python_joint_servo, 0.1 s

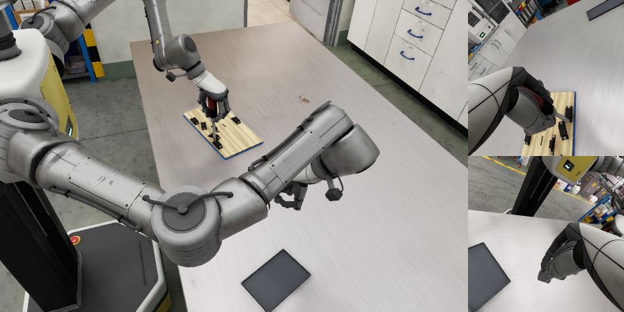R joints 66 64 -51 78 122 -108 -100, 606 -381 154, 0 0 -100, -71 71 0, 0, tips 19 47 122, 20 56 123, 7 48 69, -11 46 62. L joints 102 57 -115 132 39 -41 83, 545 62 125, -1 4 -100, -77 64 3, 20, tips 15 -29 134, 26 -65 134, 7 -66 134, -11 -47 60. Torso joints 625. Base. Camera 327 -848 794, 22 70 -67, 95 -30 0
right.servo_j([1.145, 1.121, -0.884, 1.364, 2.121, -1.893, -1.747])
right.gripper.move(0.000)
right.move_thumb(0.019, 0.047, 0.122)
right.move_index(0.020, 0.056, 0.123)
right.move_middle(0.007, 0.048, 0.069)
right.move_ring(-0.011, 0.046, 0.062)
left.servo_j([1.783, 0.996, -2.012, 2.310, 0.685, -0.714, 1.445])
left.gripper.move(0.020)
left.move_thumb(0.015, -0.029, 0.134)
left.move_index(0.026, -0.065, 0.134)
left.move_middle(0.007, -0.066, 0.134)
left.move_ring(-0.011, -0.047, 0.060)
torso.move(0.625)
base.move(0.000, 0.000, 0.000)

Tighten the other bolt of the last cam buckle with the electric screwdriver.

right.move_thumb(0.020, 0.050, 0.121)
right.move_index(0.021, 0.052, 0.121)
right.move_middle(0.007, 0.048, 0.070)
right.move_ring(-0.012, 0.046, 0.062)
left.servo_j([1.783, 0.997, -2.012, 2.308, 0.688, -0.709, 1.444])
left.gripper.move(0.005)
left.move_thumb(0.006, -0.061, 0.123)
left.move_index(0.023, -0.053, 0.130)
left.move_middle(0.006, -0.054, 0.129)
